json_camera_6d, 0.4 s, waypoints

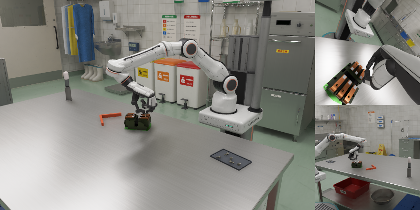R -63 49 1429, 6 97 25, 100 -8 5, 0, tips 25 55 154, 26 78 157, 9 62 101, -14 58 90, -30 56 81. Base. Camera 598, -1 -95 -33
{"arm": {"position": [-0.063, 0.049, 1.429], "rotation": [-0.066, -0.250, 0.966, 0.996, -0.079, 0.047], "gripper": 0.000, "thumb": [0.025, 0.055, 0.154], "index": [0.026, 0.078, 0.157], "middle": [0.009, 0.062, 0.101], "ring": [-0.014, 0.058, 0.090], "little": [-0.030, 0.056, 0.081]}, "base": [0.000, 0.000, 0.000]}

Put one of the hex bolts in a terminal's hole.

{"arm": {"position": [-0.064, 0.052, 1.431], "rotation": [-0.065, -0.250, 0.966, 0.996, -0.079, 0.047], "gripper": 0.000, "thumb": [0.025, 0.056, 0.154], "index": [0.026, 0.076, 0.156], "middle": [0.009, 0.062, 0.101], "ring": [-0.014, 0.058, 0.090], "little": [-0.030, 0.056, 0.081]}, "base": [0.000, 0.000, 0.000]}
